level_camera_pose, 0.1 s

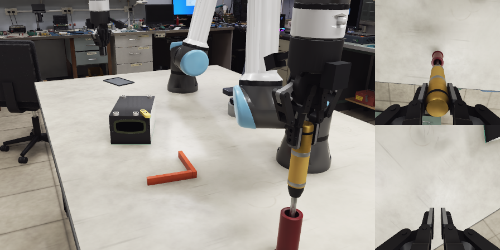R -338 240 1443, 1 100 1, -26 1 -97, 10. L 188 217 530, -1 100 -1, 87 1 50, 30. Camera 471, 0 36 93, 100 -1 0
R416560611501600501474501403010 L547554383499600499587501550030

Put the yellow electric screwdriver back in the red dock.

L547555383499600499587501550000
